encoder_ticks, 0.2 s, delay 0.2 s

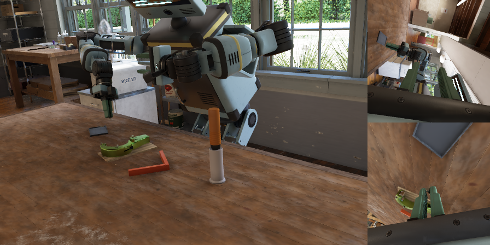R joints 139 57 -120 133 -105 44 152, 435 -157 852, 26 41 -87, -89 -24 -38, 8. L joints 147 60 -123 89 17 68 -10, 534 224 1103, -2 -100 0, 0 0 100, 38. Torso joints 351. Base. Camera 1262 1144 1264, -67 -68 -30, -70 71 -7
3626,2692,678,3561,852,2554,3773,8,3719,2731,649,3057,2243,2816,1929,38,351,0,0,2048

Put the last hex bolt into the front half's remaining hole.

3600,2530,713,3599,604,2676,3815,0,3707,2731,652,3056,2244,2817,1921,38,355,0,0,2048
